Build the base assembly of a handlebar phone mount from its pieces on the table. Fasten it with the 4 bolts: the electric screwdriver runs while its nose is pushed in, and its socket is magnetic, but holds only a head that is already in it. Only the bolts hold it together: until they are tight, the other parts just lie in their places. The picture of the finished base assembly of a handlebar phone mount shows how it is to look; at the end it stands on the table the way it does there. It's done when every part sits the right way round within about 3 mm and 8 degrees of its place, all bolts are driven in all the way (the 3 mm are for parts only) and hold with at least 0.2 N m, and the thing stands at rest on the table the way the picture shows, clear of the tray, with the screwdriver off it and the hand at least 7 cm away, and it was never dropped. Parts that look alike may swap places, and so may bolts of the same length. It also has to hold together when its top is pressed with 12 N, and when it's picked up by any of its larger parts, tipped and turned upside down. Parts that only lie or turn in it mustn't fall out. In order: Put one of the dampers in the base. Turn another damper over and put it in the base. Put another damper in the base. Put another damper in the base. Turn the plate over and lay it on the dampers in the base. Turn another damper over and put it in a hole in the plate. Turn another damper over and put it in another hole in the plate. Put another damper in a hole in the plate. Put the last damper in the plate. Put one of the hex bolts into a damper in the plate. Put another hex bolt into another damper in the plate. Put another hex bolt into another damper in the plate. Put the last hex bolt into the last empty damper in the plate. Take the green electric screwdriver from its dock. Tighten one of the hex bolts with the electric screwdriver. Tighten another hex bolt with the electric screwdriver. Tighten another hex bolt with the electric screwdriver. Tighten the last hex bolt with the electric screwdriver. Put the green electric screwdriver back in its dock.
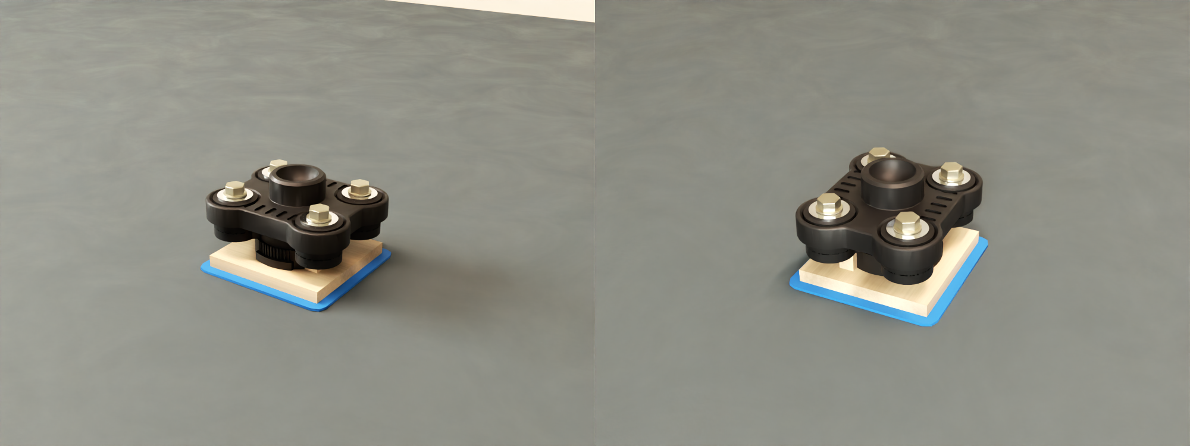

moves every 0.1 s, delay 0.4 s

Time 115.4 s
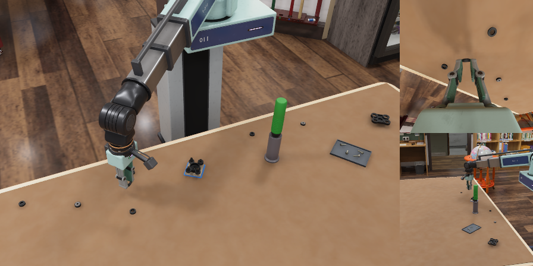C541 R446707436500600501453501412017e456647460

R522513514494500488500
R509517507
R502516501
R500511499
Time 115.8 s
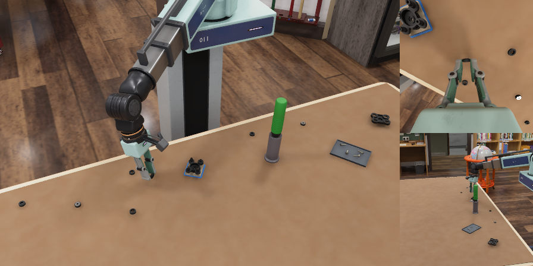C541 R460708445523597488453501412017e457649476

R501506500
R501502501500500500514
R500501501500500500508
hold
